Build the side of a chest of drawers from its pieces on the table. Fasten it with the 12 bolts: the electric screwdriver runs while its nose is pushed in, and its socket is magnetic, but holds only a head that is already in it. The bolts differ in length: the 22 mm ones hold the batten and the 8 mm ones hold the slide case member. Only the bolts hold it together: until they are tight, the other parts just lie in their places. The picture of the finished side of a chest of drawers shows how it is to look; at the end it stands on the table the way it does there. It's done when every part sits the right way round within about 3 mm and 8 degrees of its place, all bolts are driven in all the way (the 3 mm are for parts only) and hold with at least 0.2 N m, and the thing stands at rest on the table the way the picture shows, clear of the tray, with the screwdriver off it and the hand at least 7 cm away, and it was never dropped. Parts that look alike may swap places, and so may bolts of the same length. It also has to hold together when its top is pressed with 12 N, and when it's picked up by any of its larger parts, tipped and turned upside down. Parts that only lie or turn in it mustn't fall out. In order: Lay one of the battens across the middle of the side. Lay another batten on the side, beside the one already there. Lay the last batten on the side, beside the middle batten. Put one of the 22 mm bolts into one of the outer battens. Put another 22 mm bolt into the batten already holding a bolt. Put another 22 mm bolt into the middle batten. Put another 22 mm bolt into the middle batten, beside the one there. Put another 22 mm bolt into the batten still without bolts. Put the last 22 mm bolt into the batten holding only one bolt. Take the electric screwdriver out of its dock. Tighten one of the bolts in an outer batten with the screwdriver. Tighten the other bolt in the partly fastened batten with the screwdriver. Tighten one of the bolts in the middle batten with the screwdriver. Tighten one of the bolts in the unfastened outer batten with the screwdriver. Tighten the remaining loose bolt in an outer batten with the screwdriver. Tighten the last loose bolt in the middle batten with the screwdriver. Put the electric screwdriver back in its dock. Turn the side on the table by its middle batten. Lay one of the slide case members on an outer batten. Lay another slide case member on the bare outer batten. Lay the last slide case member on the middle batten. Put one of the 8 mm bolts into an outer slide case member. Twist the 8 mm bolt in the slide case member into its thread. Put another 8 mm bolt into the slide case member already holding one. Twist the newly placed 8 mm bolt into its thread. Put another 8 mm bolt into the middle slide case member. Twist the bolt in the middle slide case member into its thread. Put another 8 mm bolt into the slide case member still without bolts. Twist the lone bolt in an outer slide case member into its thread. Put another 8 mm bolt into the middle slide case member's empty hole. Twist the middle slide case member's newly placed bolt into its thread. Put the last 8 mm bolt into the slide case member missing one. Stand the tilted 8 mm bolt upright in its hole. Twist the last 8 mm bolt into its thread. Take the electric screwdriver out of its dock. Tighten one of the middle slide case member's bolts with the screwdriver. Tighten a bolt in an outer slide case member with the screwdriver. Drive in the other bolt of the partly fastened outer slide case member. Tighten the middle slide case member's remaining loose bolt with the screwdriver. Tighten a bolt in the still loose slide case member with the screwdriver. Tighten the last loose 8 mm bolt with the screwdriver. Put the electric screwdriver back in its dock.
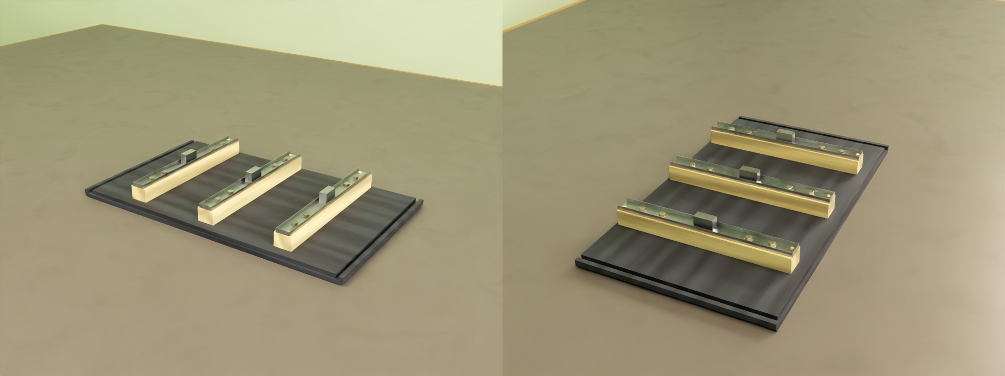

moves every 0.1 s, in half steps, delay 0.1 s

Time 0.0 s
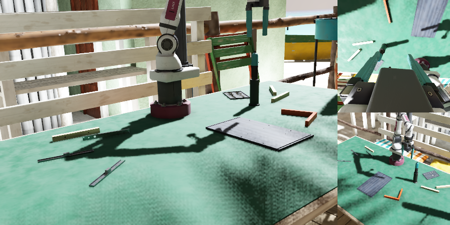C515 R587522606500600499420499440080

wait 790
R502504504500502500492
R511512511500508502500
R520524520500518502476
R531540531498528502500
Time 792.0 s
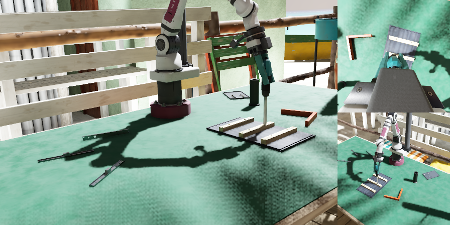C515 R582556538524594477432499426027

R521498508497498510500
R527498509495500513500
R533500509494500517500
R535502508494500519500
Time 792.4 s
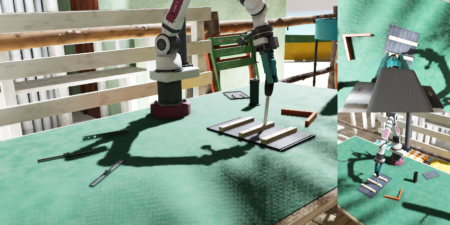C515 R585557539516595474433491426027

R533506509492500519500
R533508509490498517500
R533510509492498517500
R529510509494498515500
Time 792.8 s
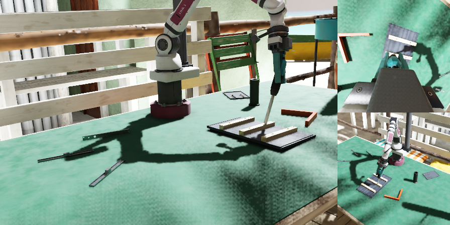C515 R592558541497595468436474428027

R523508508493498513500
R515506506495498511500
R511504505497500508500
hold
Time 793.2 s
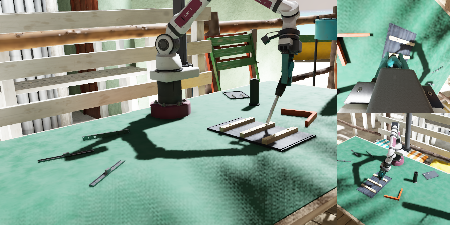C515 R597560543487592464440463429027

hold
hold
hold
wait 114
R504486504500498502500
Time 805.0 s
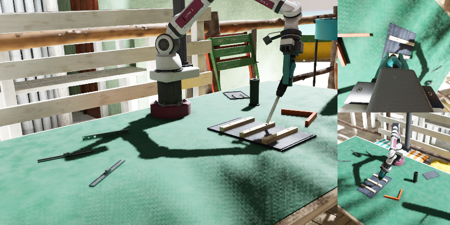C515 R598560543485592463440462429027

R509472511
R512458533502494496500
R510452559505488491500
R509448584507482491500
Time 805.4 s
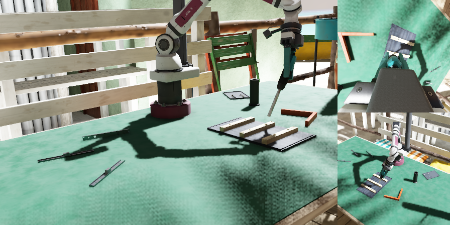C515 R600553548489592463442464427027

R507448600507480491500
R501448604509478487500
R495448605509478487500
R491452606509478487500
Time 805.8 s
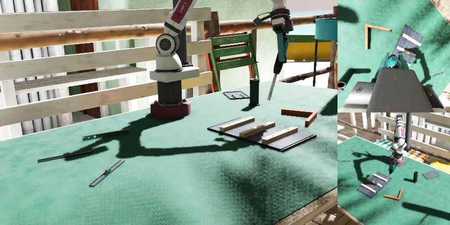C515 R601544566500594466450471418027

R489456606511476487500
R491460604513476487500
R491464604513476489500
R489470604511474489500
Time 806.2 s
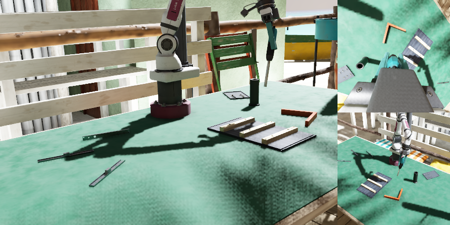C515 R599533591517595475464482408027

R487472604513474489500
R485476604513474491500
R485480602513474493500
R486488596513476493500
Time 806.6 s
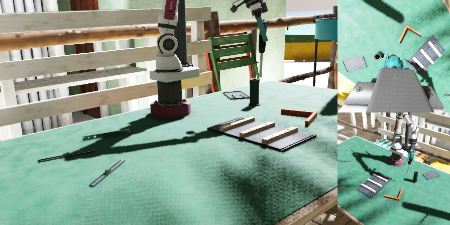C515 R596528610528595485479491403027

R486496590513478495500
R491520565510484495500
R494548537506490497500
R496576517504496500500
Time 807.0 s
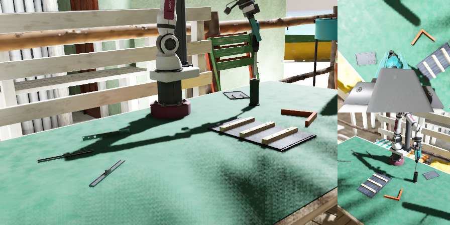C515 R594529628534594496494498400027

R495592507
R496584502
R498566502
R500548500
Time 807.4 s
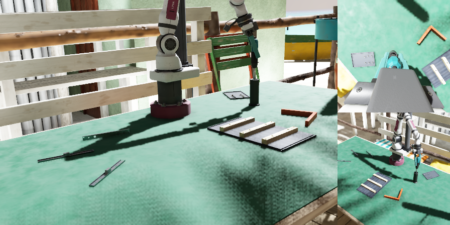C515 R593548630534594499496500400027

R500536498
R500530498
R500530498
R500528498
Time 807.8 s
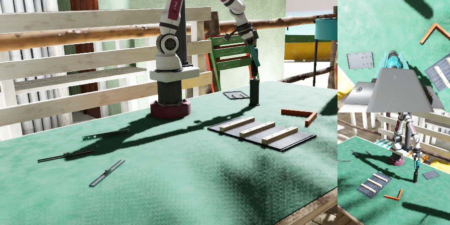C515 R594556630534594499496500400027

R500526500
R500514500
R500504500
hold
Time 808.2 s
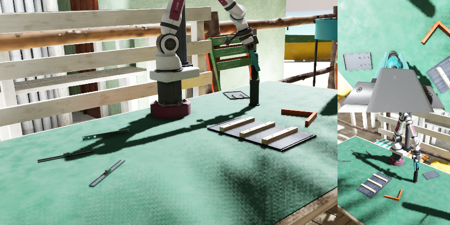C515 R594560630534594498496500400027

hold
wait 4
R500500502500500500523
hold
hold
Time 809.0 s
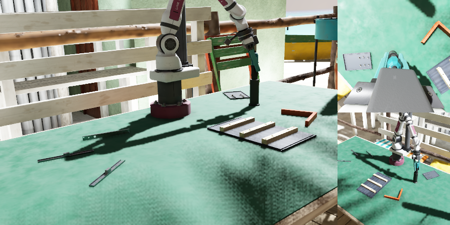C515 R594560630534594498496500400035

hold
hold
R498492500
R494482501
R488466499
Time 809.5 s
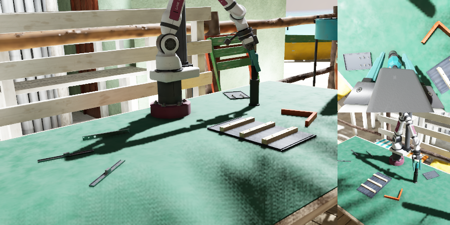C515 R594560630534594498496500400050

R484450498
R478434498
R472424501500500500500
R472426501
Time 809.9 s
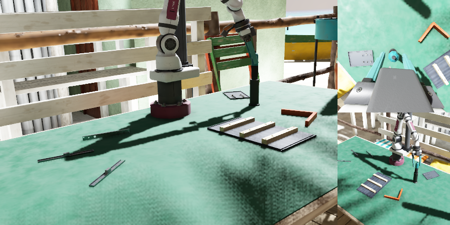C515 R590549630534594499496500400050

R476434501
R482450500
R488468501
R494484501
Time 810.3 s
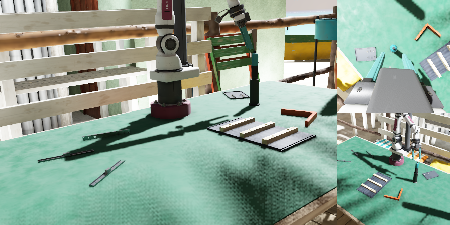C515 R585535630535594499496500400050

hold
hold
R500500500
hold
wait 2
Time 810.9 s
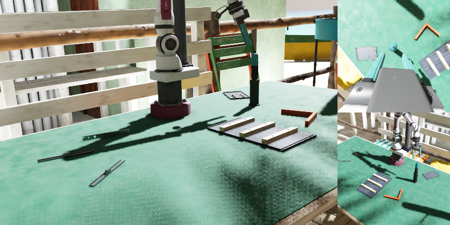C515 R584533630534594498496500400050

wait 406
R499502494500498500497
R500508482498496502507
R502514464494494505490
R502522443491490507494
R502528423487486509488
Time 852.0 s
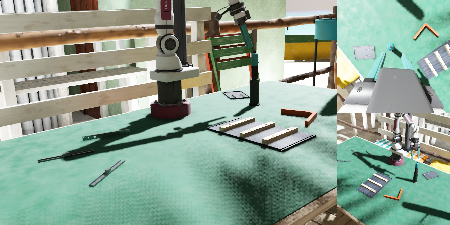C515 R584535626532595498498499400047

R502532409485484512500
R499534401485484512493
R498536402487482513500
R496538404489482513500
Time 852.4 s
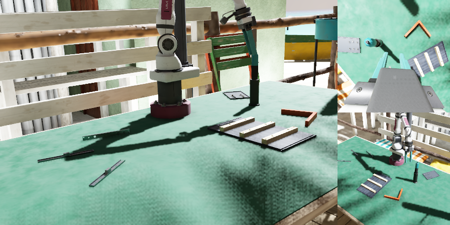C515 R584542608525597494510491401034

R496542404492484515500
R494546404492484515500
R492550404494484515500
R490552405495482513500
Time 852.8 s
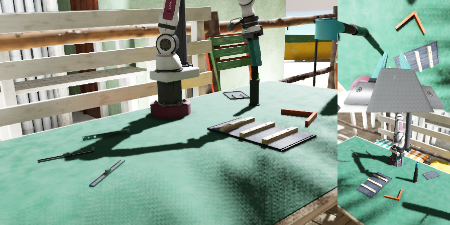C515 R583549591516598493523489403034

R486552407497482512500
R484554407497482512500
R484556407499482510500
R482560407501482508500
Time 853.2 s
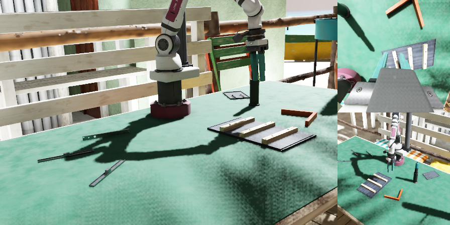C515 R580562568507600494538492408034

R480562410501480506500
R478562412501480506500
R479562414500480504500
R479560420500480504500
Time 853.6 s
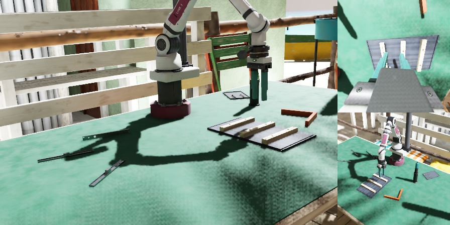C515 R576575550502600498551497414034

R480554430500480502500
R484546445500486500500
R491538471498492500500
R497528488
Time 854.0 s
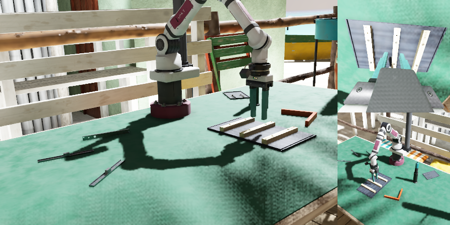C515 R572586535500600501562501422034

R500516498
hold
R500500500
hold
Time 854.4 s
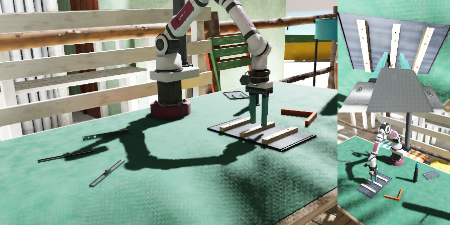C515 R572590534500600500563500423034

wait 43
R500504500
R500514500
R500522502
R500524502
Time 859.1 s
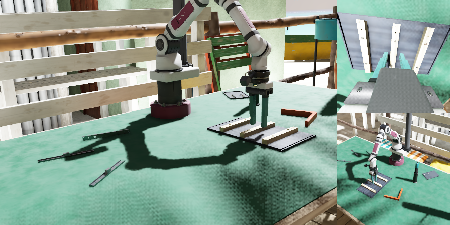C515 R572591534500600500563500423034

R500518500
hold
R500502500
R498500500500500500466
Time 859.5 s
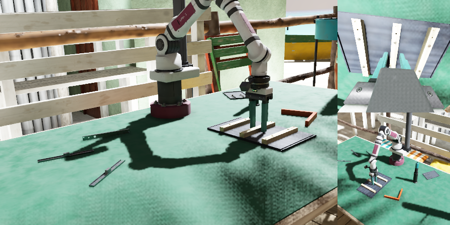C515 R572595534500600500563500423034

hold
R500500500
hold
hold
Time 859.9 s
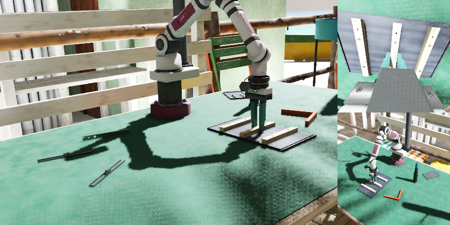C515 R572595534500600500563500423018

hold
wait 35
R500498500
R500494500500498500500
R500492498500494500500
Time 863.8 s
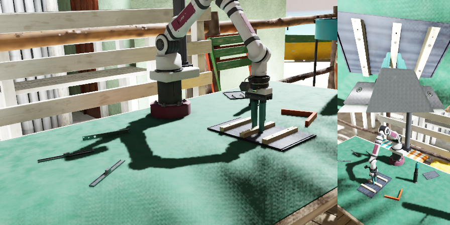C515 R572595534500600500563500422017

R498494498500490500500
R496496498500484500500
R494496497500480500500
R493498495500476500500
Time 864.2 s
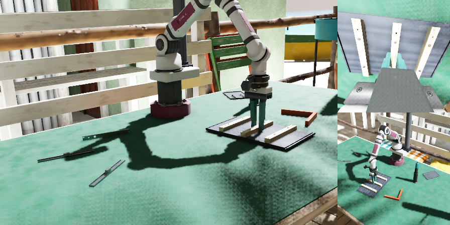C515 R571594534500600500569500428017

R491498495498470500500
R491498495498468500500
R491496495500466500500
R491496495500466500500
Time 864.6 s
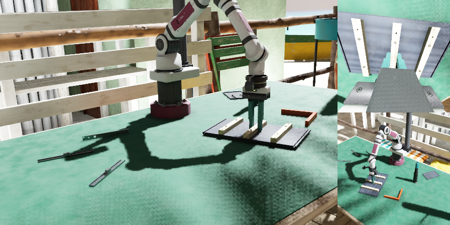C515 R569594533500600500585500447017

R491498495500466500500
R491498495500470500500
R493498495500472500500
R494498497500476500500
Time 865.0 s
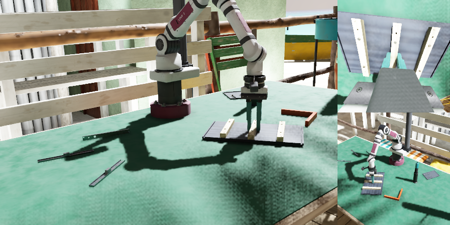C515 R567594531500600500595500470017

R494498499500480500500
R496498498500486500500
R498500498500490500500
R500504500
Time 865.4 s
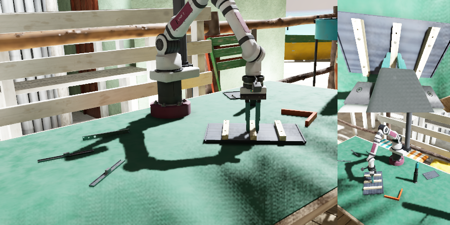C515 R566594531500600500599500483017

R500506500
R500504500
R500502500500500500521
hold
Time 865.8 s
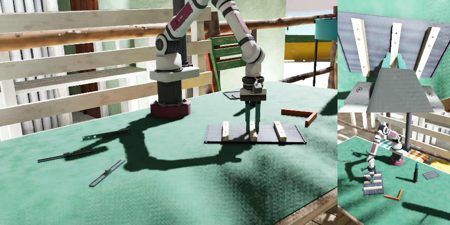C515 R566595531500600500599500484017

hold
hold
hold
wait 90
R500490500
